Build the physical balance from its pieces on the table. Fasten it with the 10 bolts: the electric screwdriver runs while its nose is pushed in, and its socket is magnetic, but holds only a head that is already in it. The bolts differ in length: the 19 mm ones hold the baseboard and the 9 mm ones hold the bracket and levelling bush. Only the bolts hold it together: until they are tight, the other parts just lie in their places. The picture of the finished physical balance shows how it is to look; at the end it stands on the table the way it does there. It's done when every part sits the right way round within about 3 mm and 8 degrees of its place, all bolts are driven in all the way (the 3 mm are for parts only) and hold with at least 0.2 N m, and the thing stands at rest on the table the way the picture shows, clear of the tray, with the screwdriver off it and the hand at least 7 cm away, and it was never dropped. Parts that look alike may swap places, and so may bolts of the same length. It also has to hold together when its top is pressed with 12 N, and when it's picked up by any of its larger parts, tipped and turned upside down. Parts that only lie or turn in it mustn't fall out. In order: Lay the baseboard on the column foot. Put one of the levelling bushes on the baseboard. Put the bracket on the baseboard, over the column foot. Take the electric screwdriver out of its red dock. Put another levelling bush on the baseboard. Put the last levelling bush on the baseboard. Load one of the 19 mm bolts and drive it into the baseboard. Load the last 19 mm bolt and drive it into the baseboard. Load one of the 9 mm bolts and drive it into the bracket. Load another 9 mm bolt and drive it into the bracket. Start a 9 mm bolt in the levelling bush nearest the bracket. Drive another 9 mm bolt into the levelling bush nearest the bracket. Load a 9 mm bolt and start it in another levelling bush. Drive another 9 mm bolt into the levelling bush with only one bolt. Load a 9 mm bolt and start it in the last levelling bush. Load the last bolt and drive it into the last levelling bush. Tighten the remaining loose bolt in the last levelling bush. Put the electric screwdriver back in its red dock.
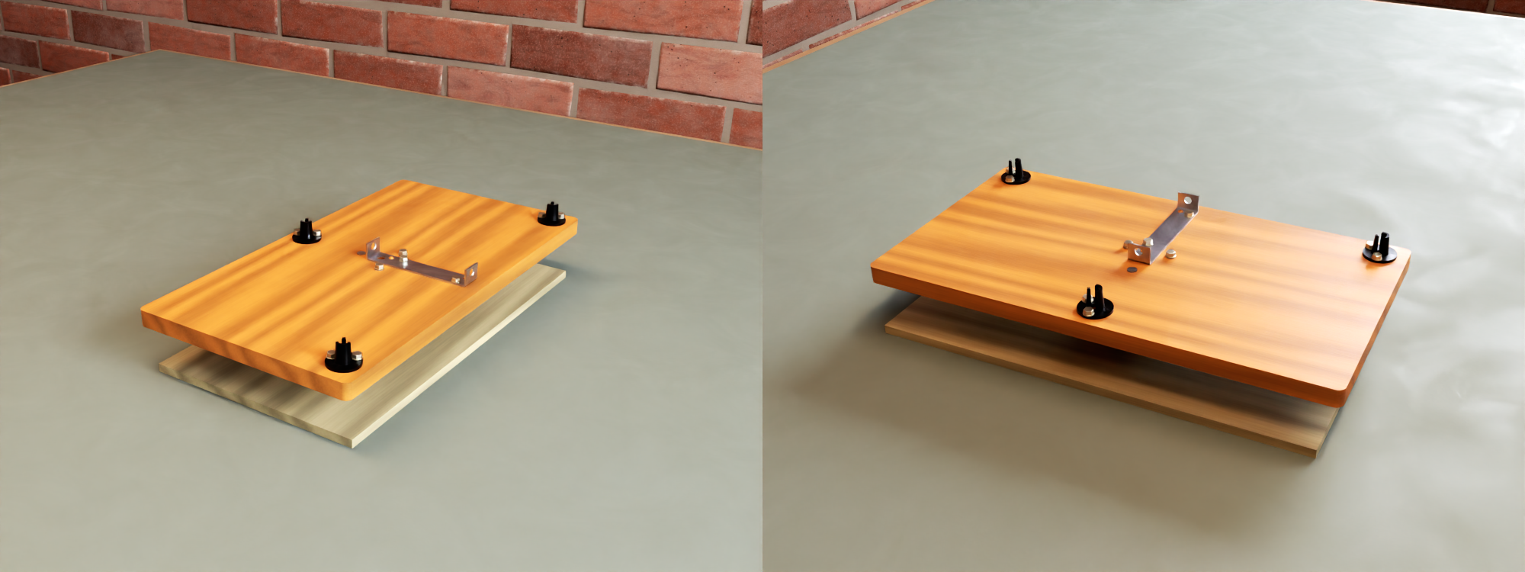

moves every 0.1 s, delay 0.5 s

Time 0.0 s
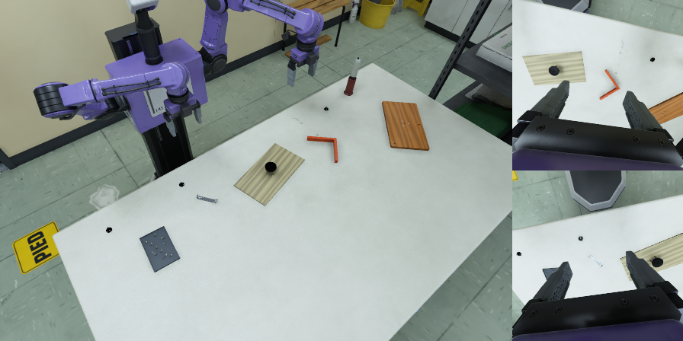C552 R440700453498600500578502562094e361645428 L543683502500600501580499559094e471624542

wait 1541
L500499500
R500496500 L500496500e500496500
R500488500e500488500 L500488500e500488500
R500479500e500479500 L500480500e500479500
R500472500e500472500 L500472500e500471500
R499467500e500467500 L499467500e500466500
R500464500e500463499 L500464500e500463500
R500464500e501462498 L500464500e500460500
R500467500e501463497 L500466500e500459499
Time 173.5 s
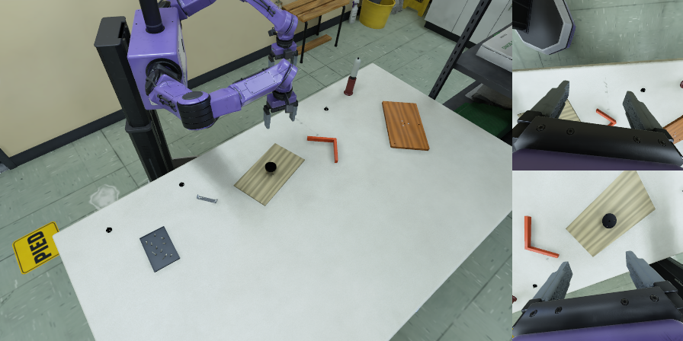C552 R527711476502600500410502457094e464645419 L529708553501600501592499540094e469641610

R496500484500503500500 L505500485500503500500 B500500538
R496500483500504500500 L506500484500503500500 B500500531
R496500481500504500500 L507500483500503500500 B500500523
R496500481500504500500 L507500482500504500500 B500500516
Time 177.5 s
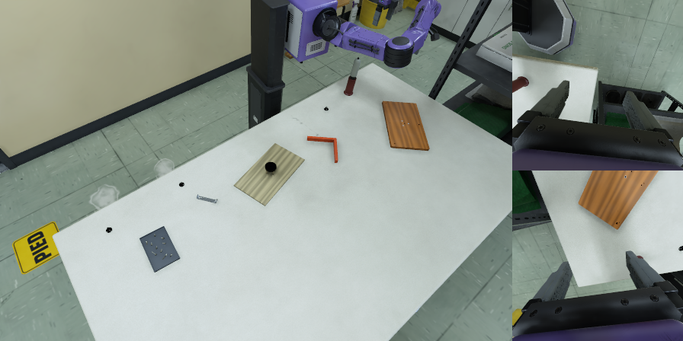C552 R683711584502600500420502440094e637659514 L669708660500600501582500558094e596646697

hold
R498499497 L499498498501501499500 B500500494
R496499491500502499500 L501498492501502499500 B500500483
R495500482500504500500 L505499483500504500500 B500500469
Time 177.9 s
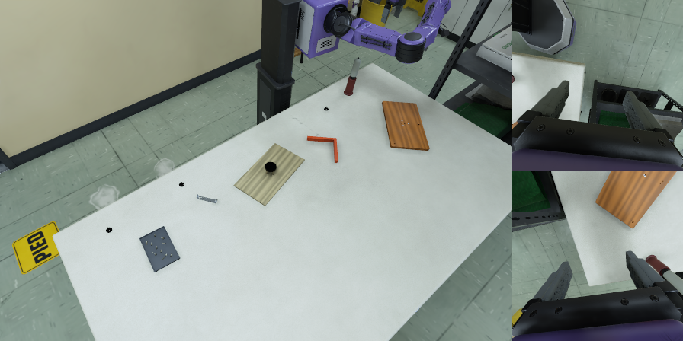C552 R693711590502600500420502440094e646659520 L679708666500600501582500558094e606646703

R494501474500505500500 L508501475500505500500 B500500457
R492501470500506500500 L508501470500506500500 B500500447
R489500471500506500500 L506500470500506500500 B500500438
R488499475500506500500 L503499474500506500500 B500500431
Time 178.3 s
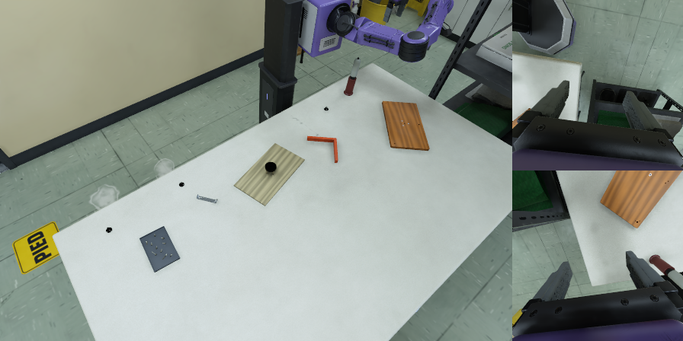C552 R695711590502600500420502440094e646659520 L681708667500600501582500557094e607646703

R488499480500505500500e484522496 L501499479500505499500 B500500426
R489500484499504500500 L500500482500504499500 B500500422
R491500488 L500500487 B500500420
R494499493499502501500 L499500491500502500500 B500500421
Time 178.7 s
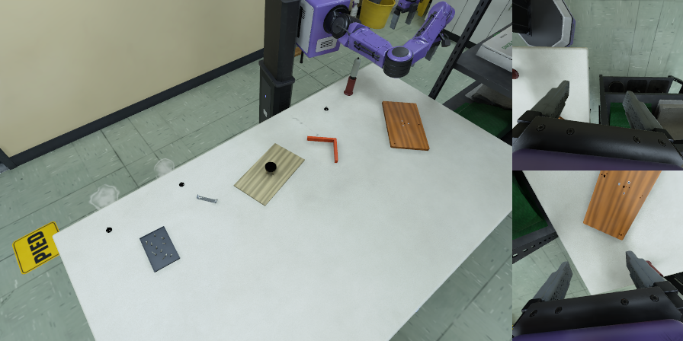C552 R688711567502600500411502455094e629669506 L687708644500600501591500542094e618648690

R497499498500501501500 L499499497 B500500425
R501499502500500500500e501493499 L500499503500500500500 B500500430
R506500506500498500500 L502500508500498500500 B500500436
R510500509499497500500 L504500513500497500500 B500500444
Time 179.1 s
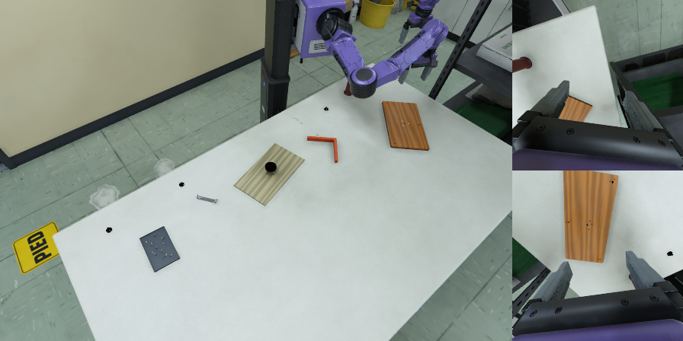C552 R668711533503600500402503481094e597679492 L688708608500600501599499515094e630651666

R515499511500496500500 L507500517500496500500 B500500455
R519499514500495500500 L509500521500495500500e512493523 B500500467
R523499516500495500500 L511500525499495500500 B500500479
R526499519500494500500 L512500528499494500500
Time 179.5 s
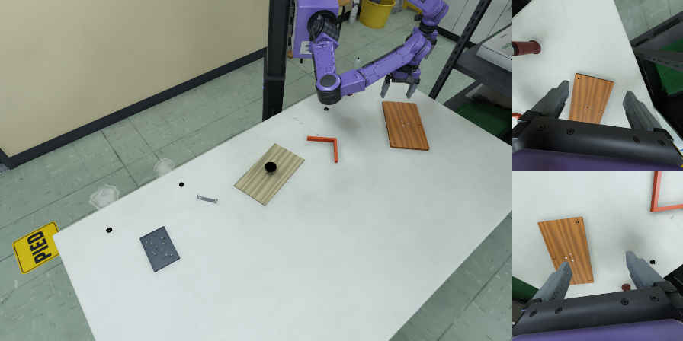C552 R644711509502600499400502505094e566680487 L681708576500600501600500491094e637652646

R526500518500494500500 L512500529500494500500
R522500516500495500500 L510499524500494500500
R514500510500496499500 L506499516
R507500505 L502500508
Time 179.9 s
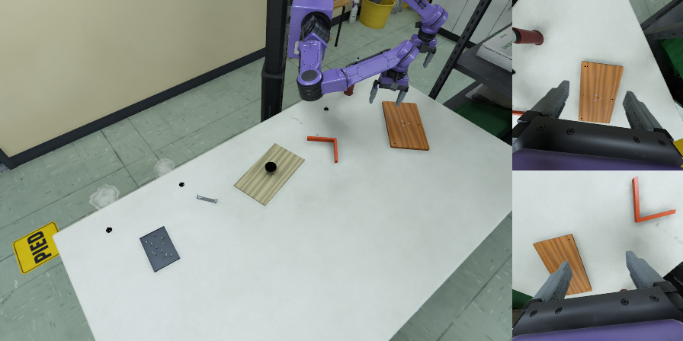C552 R632711500502600499401502514094e551674485 L676708564501600501598499482094e643650640

R502500502 L500500503
hold
hold
hold
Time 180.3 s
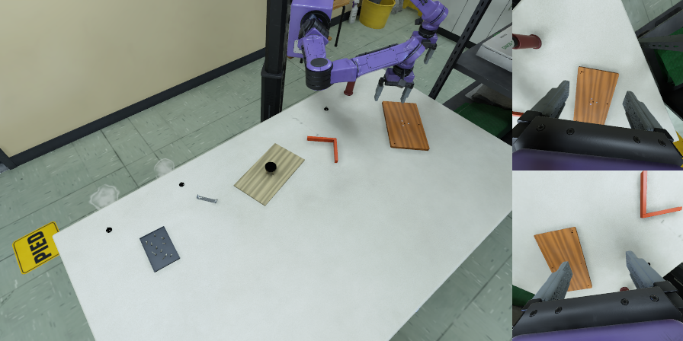C552 R639711506501600499400501508094e558662484 L680708572501600500599499488094e648646648

hold
hold
hold
hold
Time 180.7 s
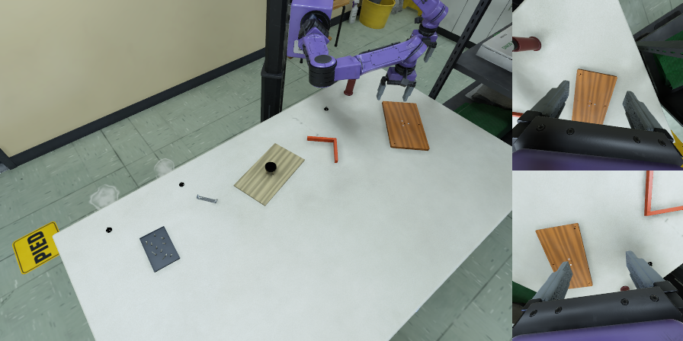C552 R641711507502600499400502506094e559660485 L680708574501600500599499489094e648646650

hold
hold
hold
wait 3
Le505510503
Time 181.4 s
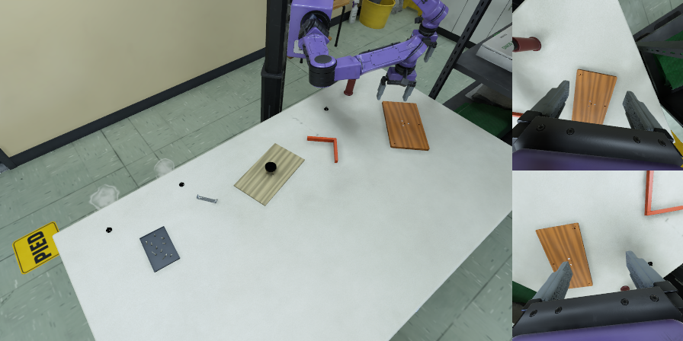C552 R641711507502600499400502506094e559660485 L681708574501600501599499489094e648646650

Le508519505
Le510526505
Le508527504
Le507527502
Le504523501
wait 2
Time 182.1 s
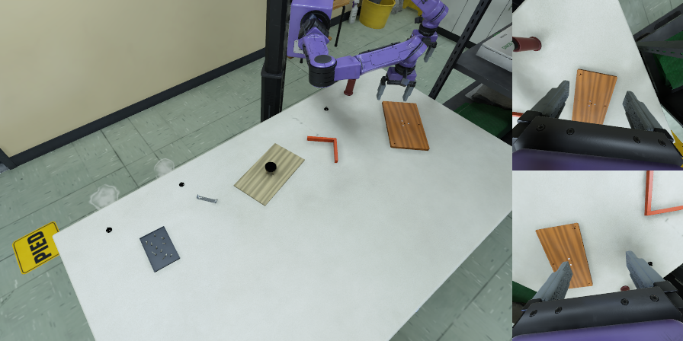C552 R641711507502600499400502506094e559660485 L680708574501600501599499489094e650649651

hold
hold
hold
hold
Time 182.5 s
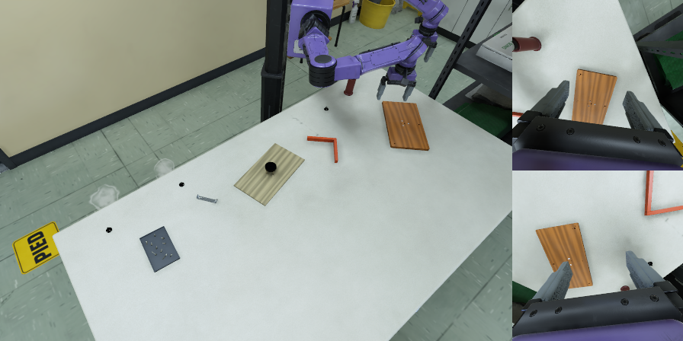C552 R641711507502600499400502506094e559660485 L681708574501600501599499489094e652658652

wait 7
R504503498 L500505500
R509507494 L501513500
R518514487 L502526499
R526521482 L503537498e502521499
R533527477500501500500e528485504 L503547498500501500500
R537530475 L502553498
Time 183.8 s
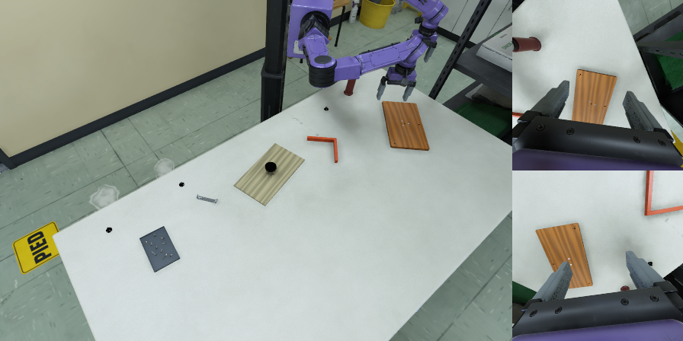C552 R642711507502600499400502506094e560660485 L681708574501600501599499489094e652659652

R539532474 L502556498
R539530474 L503554496
R538531475 L502553496500501500500
R536533475499501499500 L501550496
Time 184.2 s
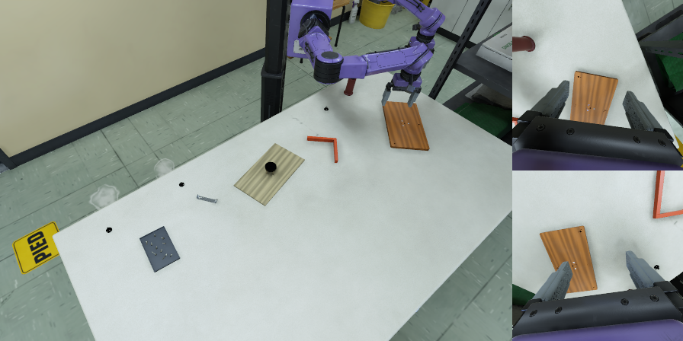C552 R648716502501600499400501506094e564657485 L681718574501600501599499489094e653663652

R534536478 L501541497
R530541482 L500531498e494518494
R523544487500501498500 L500519499499500499500
R514546491
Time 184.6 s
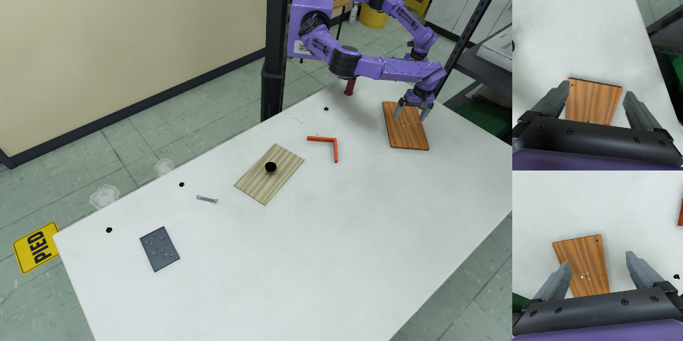C552 R662728493501600499400501507094e577653488 L682738573501600501599500489094e652674650

R507541494
R503532497
R501520499
hold
